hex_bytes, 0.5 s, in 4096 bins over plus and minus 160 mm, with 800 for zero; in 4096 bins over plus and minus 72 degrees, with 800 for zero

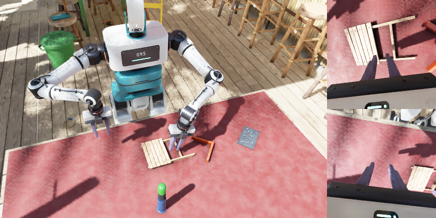R -302 1019 806, 0 100 0, 95 0 32, 49. L 73 1110 782, -22 97 -8, 93 24 27, 30. Base. Camera 1186, 1 72 69, 100 -1 0

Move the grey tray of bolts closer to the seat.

8008008008008008009D67FCD0F69F7AD80B91C8B6800800800
